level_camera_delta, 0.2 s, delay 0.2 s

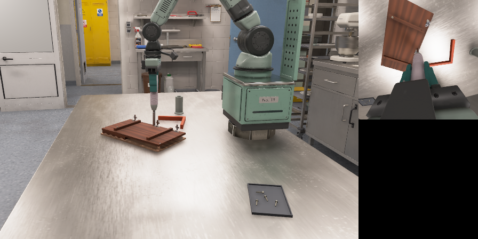R -102 252 1278, 2 100 1, 9 -1 100, 32. Camera 443, 0 29 96, 100 0 0

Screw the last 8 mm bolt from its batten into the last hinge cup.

R500502499499500500469
